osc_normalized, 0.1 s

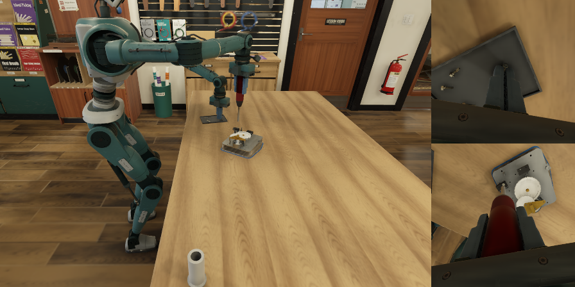R 574 -205 256, 0 1 -100, 53 -85 -1, 36. L 547 56 15, 0 0 -100, 77 -64 0, 2. Base. Camera 204 -1240 605, 21 84 -50, 97 -23 1

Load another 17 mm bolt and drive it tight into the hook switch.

[0.000, 0.000, 0.008, 0.000, 0.000, 0.000, 0.99, 0.000, 0.001, 0.003, 0.000, 0.000, 0.000, 1.00, 0.000, 0.000, 0.000]
